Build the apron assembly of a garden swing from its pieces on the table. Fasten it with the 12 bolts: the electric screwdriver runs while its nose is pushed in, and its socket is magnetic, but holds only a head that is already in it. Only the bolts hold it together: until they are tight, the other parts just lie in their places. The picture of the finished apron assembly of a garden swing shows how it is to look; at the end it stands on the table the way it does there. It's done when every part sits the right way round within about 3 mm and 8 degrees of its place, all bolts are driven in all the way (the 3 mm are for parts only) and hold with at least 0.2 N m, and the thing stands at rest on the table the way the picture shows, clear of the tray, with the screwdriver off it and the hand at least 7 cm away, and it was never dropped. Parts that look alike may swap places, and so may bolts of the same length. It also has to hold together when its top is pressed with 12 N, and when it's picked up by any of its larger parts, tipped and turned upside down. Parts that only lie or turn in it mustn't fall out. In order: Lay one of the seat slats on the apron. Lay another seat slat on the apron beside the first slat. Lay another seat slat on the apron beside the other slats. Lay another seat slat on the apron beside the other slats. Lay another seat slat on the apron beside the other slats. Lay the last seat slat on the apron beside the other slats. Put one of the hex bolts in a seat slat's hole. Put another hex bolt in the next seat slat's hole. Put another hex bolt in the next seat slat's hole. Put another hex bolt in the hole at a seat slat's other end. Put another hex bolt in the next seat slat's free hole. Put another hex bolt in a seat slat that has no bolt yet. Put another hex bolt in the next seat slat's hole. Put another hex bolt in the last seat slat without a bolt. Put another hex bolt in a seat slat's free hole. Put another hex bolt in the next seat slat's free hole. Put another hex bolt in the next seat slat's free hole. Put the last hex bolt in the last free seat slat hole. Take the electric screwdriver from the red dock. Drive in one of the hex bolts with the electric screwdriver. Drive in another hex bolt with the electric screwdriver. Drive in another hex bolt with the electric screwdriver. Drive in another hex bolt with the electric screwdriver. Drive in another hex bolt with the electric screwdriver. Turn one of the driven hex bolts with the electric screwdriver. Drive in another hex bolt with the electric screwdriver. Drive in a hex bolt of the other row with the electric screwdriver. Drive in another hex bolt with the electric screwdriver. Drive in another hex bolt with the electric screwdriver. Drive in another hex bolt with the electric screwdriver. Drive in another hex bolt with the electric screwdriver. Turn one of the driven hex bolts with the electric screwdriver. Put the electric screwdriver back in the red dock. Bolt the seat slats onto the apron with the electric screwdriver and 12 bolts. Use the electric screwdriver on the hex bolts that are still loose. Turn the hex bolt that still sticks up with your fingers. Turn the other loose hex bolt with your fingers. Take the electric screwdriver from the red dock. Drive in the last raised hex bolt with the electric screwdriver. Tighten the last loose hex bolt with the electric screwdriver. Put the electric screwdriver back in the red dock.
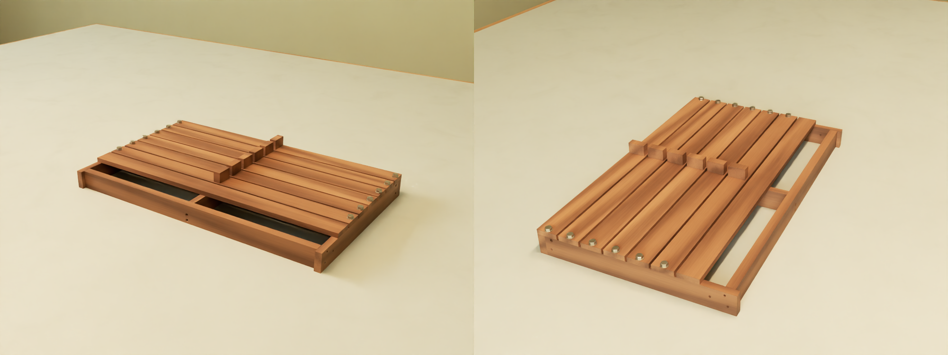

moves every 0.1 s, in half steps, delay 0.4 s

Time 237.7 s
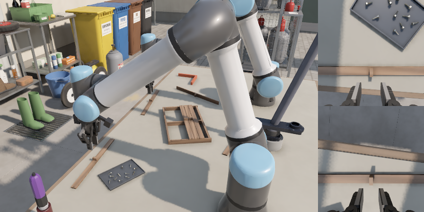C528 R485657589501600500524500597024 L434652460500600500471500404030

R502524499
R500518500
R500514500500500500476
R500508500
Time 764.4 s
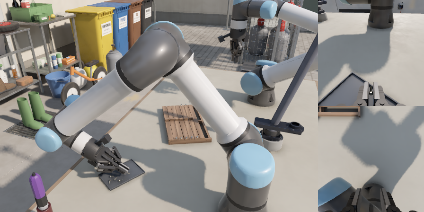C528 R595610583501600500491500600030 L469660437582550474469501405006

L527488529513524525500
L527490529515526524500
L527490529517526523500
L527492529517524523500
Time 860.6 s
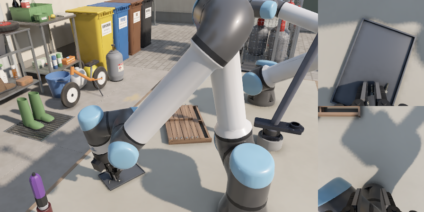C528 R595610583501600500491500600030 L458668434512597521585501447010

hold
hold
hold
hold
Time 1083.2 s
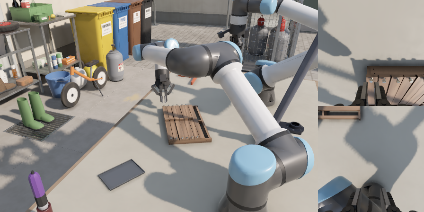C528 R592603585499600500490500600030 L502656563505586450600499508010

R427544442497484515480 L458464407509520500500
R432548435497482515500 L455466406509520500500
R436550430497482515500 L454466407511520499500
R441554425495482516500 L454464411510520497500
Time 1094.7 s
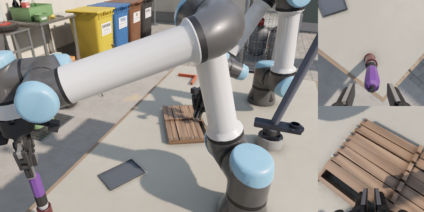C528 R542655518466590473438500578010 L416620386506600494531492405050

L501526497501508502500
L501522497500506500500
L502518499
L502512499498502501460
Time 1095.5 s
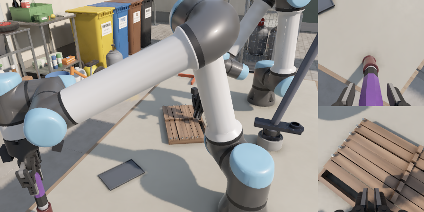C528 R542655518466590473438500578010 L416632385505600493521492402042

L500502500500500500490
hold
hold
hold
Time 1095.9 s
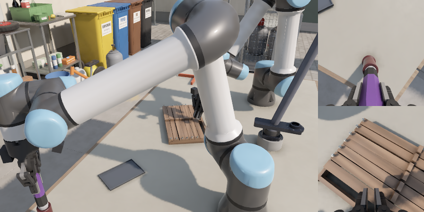C528 R542655518466590473438500578010 L416632385505600493520492402027

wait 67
R500504500
R500510500
R500512500
R498512501
R498510501
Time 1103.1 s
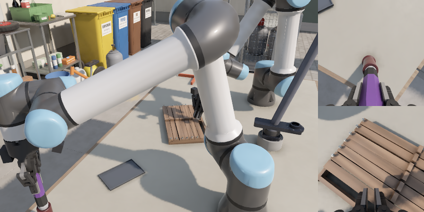C528 R542656518466590473438500578010 L416632385505600493520493402027

R500512500
R500512500
R500510500
R500510500
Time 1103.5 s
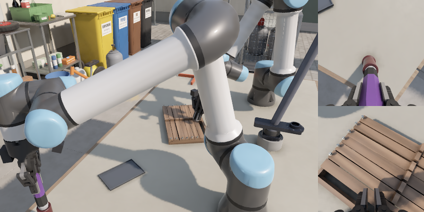C528 R542658518466590473438500578010 L416632385505600493520493402027

R500510500
R500508500
R500506500
R500504500
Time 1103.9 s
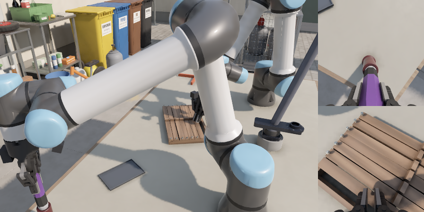C528 R542661518466590473438500578010 L416632385505600493520493402027

R500504500
R500504500
R500506500
hold
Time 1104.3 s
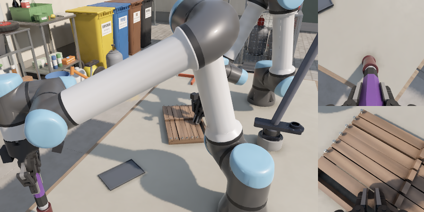C528 R542662518466590473438500578010 L416632385505600493520493402027

R500500500 L500500500
hold
hold
hold
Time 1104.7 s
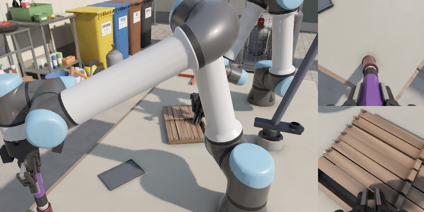C528 R542662518466590473438500578010 L416632385505600493520493402027

hold
hold
hold
hold
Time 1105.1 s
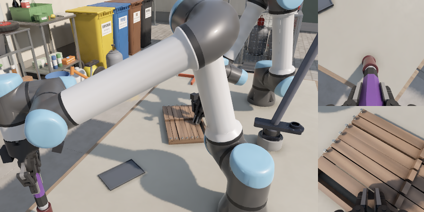C528 R542662518466590473438500578010 L416632385505600493520493402027

hold
R500504500
R500508500
R500514500
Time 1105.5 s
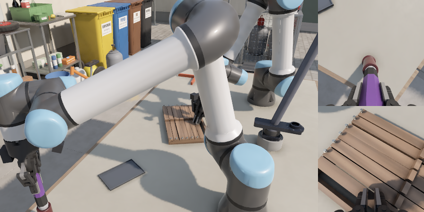C528 R542662518466590473438500578010 L416632385505600493520493402027

hold
R500516500
hold
hold
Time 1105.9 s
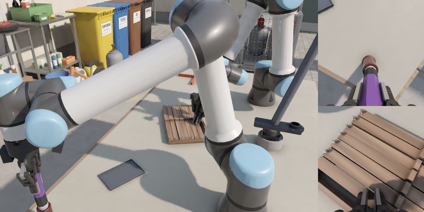C528 R542662518466590473438500578010 L416632385505600493520493402027

hold
hold
hold
hold
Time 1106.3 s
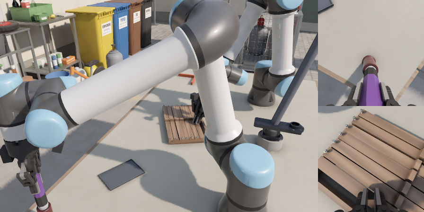C528 R542662518466590473438500578010 L416632385505600493520493402027

hold
hold
hold
hold
hold
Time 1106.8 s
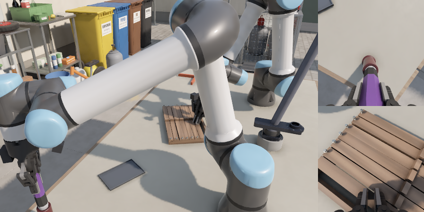C528 R542662518466590473438500578010 L416632385505600493520493402027

hold
hold
hold
hold
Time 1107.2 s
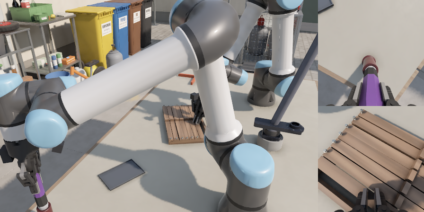C528 R542662518466590473438500578010 L416632385505600493520493402027

hold
hold
hold
L500490500
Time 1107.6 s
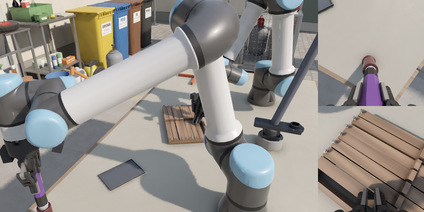C528 R542662518466590473438500578010 L416632385505600493520493402027

L498466501
L497438504
L497410506
L497398506
L499392510500498500500
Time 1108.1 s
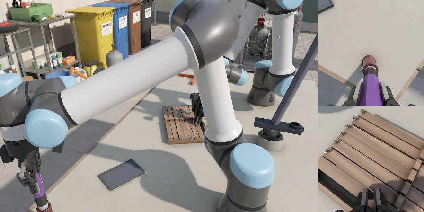C528 R542662518466590473438500578010 L416630385505600494520493402027

L512400518500494500500
L535420538500488500500
L558450555502482499500
L571470564502476499500
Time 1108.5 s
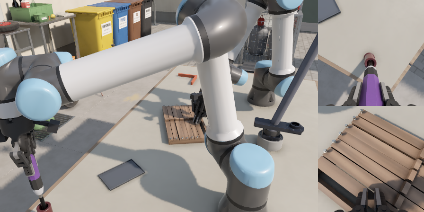C528 R542662518466590473438500578010 L415611386505600493521493402027

L578484564501472502500
L579494566501472502500
L581498569502472499500
L584504570502470499500
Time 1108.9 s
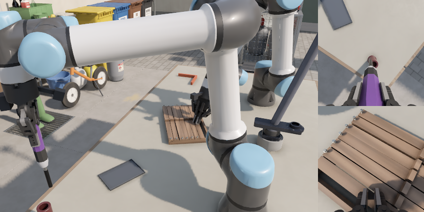C528 R542662518466590473438500578010 L425596395505600494531493405027

L584506570503470501500
L582504567503472501500
L585504568502470499500
L587504567501470502500
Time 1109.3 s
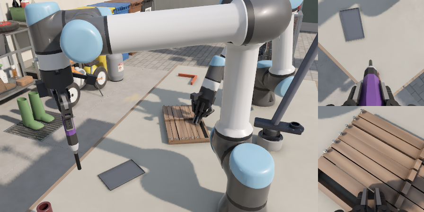C528 R542662518466590473438500578010 L442596410505600496551494414027

L584504566501472502500
L579508566503472501500
L578512567502470499500
L580512568500470500500
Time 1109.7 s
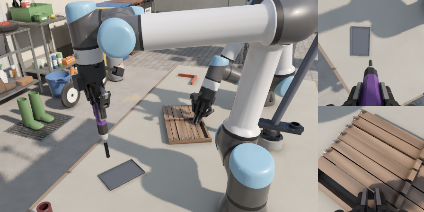C528 R542662518466590473438500578010 L461597425505600498569495428027

L583510568501472502500
L584512570503472501500
L581514569503470501500
L580514568501470502500
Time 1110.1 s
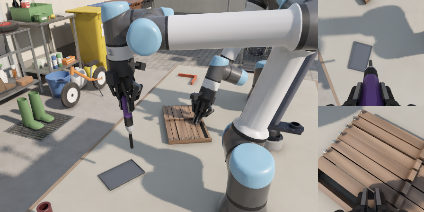C528 R542662518466590473438500578010 L479599439504600499583496445027

L580512568501472502500
L580510568501472502500
L579512566503470501500
L577518565503470501500
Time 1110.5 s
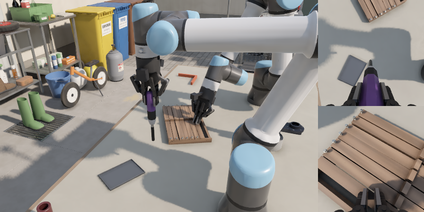C528 R542662518466590473438500578010 L497603454502600500594498465027

L574524564500472500500
L578528567500474500500
L577532565502476499500
L575536562502482499500
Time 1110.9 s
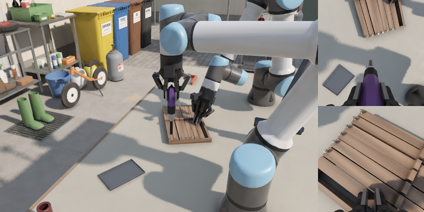C528 R542662518466590473438500578010 L515606469501600500599499486027

L563536548502490499500
L539536529
L517530514
L503516505
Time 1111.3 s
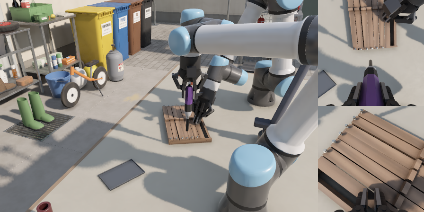C528 R542662518466590473438500578010 L531613483500600499600500506027

hold
hold
L500498500
hold
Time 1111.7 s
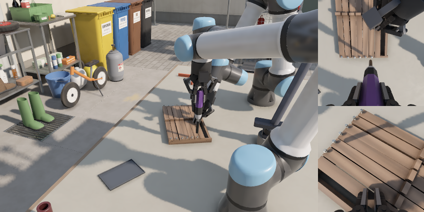C528 R542662518466590473438500578010 L539620488500600500600500508027

hold
hold
hold
hold
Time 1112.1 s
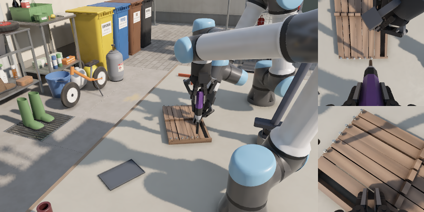C528 R542662518466590473438500578010 L539620488500600500600500508027

hold
hold
hold
hold
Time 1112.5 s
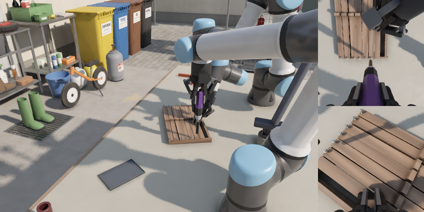C528 R542662518466590473438500578010 L539620488500600500600500508027

hold
hold
hold
hold
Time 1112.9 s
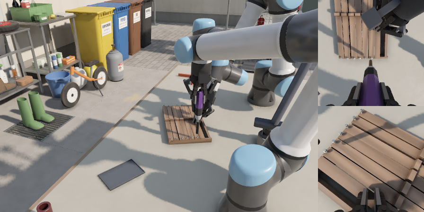C528 R542662518466590473438500578010 L539620488500600500600500508027

hold
hold
hold
hold
hold
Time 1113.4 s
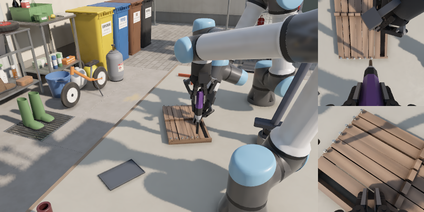C528 R542662518466590473438500578010 L539620488500600500600500508027

hold
hold
hold
hold
hold
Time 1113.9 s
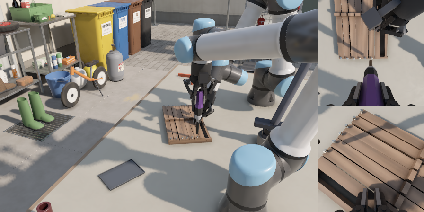C528 R542662518466590473438500578010 L539620488500600500600500508027

hold
hold
hold
hold
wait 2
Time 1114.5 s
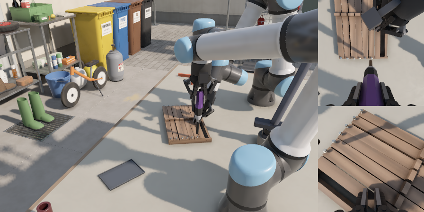C528 R542662518466590473438500578010 L539620488500600500600500508027

hold
hold
hold
hold
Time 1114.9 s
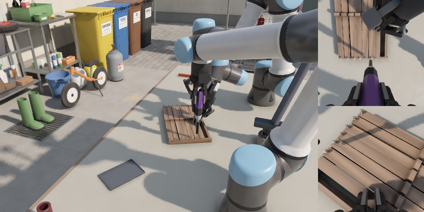C528 R542662518466590473438500578010 L539620488500600500600500508027

hold
hold
hold
hold
hold
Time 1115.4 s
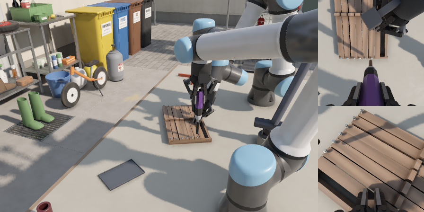C528 R542662518466590473438500578010 L539620488500600500600500508027

hold
hold
hold
L501504502
L503510505
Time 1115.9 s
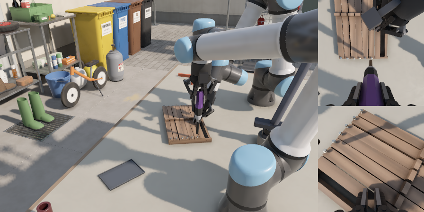C528 R542662518466590473438500578010 L539620488500600500600500508027

L504514507
L503512505
L502510504
L501506502
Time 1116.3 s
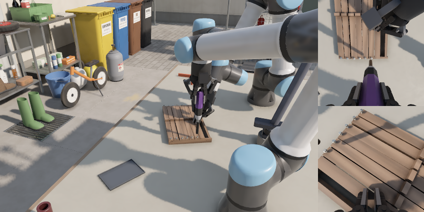C528 R542662518466590473438500578010 L539621488500600500600500508027

L500504500
hold
hold
hold
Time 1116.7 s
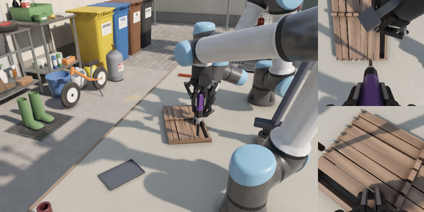C528 R542662518466590473438500578010 L540624489500600500600500508027

hold
hold
hold
hold
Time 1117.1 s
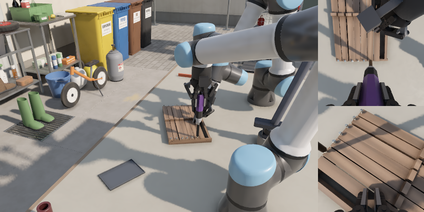C528 R542662518466590473438500578010 L540624489500600500600500508027

hold
hold
hold
hold
hold
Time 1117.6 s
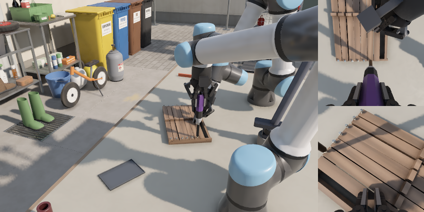C528 R542662518466590473438500578010 L540624489500600500600500508027

hold
hold
hold
hold
hold
